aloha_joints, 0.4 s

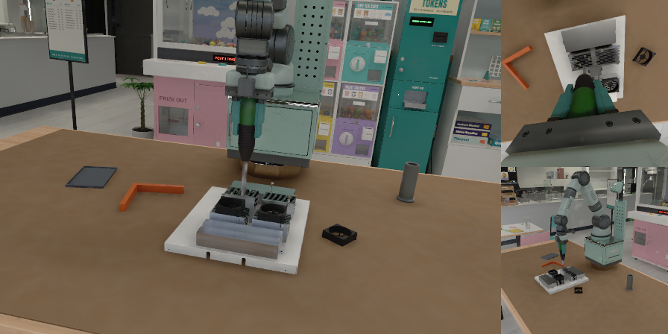R joints 6 24 11 127 -8 30 11, 371 -11 214, 0 0 -100, 1 100 0, 37. Camera 1210 152 428, -93 -17 -33, -20 98 7
[0.112, 0.417, 0.189, 2.213, -0.145, 0.526, 0.196, 0.39]

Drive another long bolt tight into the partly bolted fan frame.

[0.108, 0.422, 0.184, 2.218, -0.151, 0.512, 0.203, 0.00]
